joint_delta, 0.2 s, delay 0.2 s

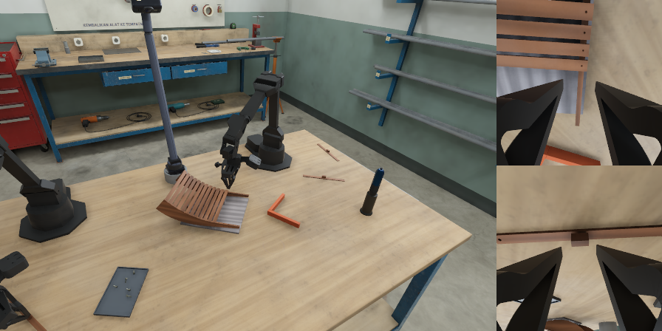R joints -17 25 96 17 78 -143, 438 -528 38, -20 36 -91, -87 -49 -1, 33. L joints 60 8 110 1 62 110, 239 151 73, 0 -1 -100, -77 64 0, 31. Camera 1048 -253 751, -72 43 -54, 49 87 4

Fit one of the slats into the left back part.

R498520509504475496501
